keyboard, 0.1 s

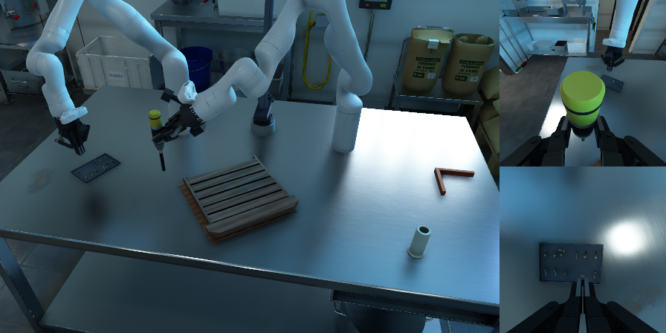R -598 812 1153, 10 99 -3, -60 4 -80, 1. L -251 626 960, -81 59 8, 11 1 99, 31. Camera 914, 0 61 79, 100 0 0

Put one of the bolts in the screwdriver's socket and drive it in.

R> d14 r4 s9 k1 q1 l3 x1 L> x31
